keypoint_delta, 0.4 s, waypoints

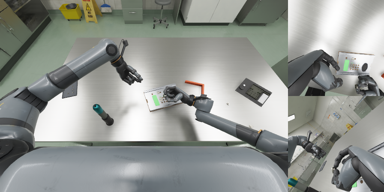R 115 529 304, -96 5 -27, -27 7 96, 0, tips 17 36 108, 25 56 109, 6 45 63, -14 43 56. L -27 474 375, 83 36 -43, 31 -93 -18, 12, tips 17 -26 124, 25 -66 125, 6 -43 74, -13 -40 67. Base. Head 0 60. Camera 649, 0 87 50, 100 0 0

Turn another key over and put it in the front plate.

R473516486491434567500447575t501505498i500495497m500500500r500500500 L510502499509494513499500494t500501500i501500501m500500500r500500500 E499500
